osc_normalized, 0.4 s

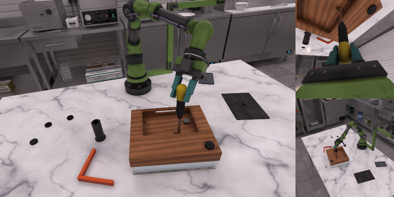R 502 68 258, 37 -44 -82, 76 64 -1, 38. Camera 941 -127 592, -80 16 -58, 23 97 -5

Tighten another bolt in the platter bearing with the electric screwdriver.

[0.000, 0.000, -0.021, 0.000, 0.000, 0.000, 1.00]
